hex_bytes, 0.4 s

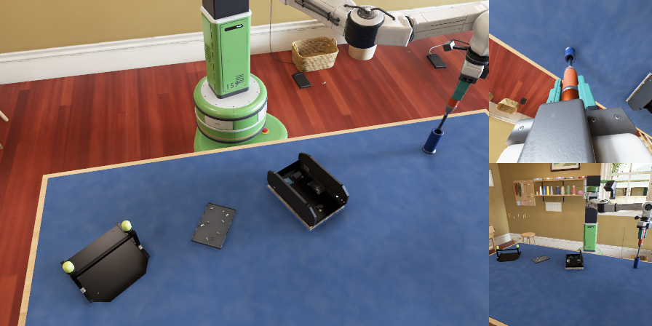R 677 793 988, -1 100 1, -49 0 -87, 30. Base. Camera 1819, 0 75 66, 100 0 0

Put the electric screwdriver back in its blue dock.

7F68119CF7F6826800FFF800800800
